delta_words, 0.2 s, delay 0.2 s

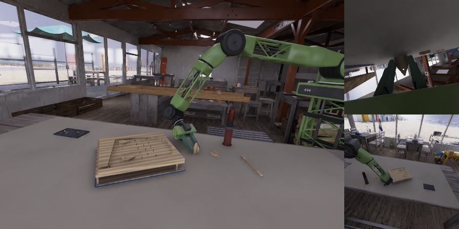R 128 364 724, 45 50 -74, 85 0 52, 31. Base. Camera 379, 1 26 96, 100 -5 0

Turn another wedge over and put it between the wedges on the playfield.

R left 20 up 36 near 4 tipaway 2 ccw 4 tipleft 6 close 30 B500500500
